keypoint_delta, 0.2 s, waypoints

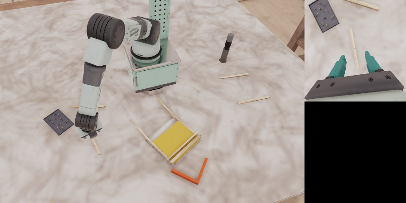R -283 904 536, -18 93 31, 86 0 51, 58. Camera 1010, 0 78 62, 100 0 0

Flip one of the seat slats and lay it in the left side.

R496500500496500497504500503
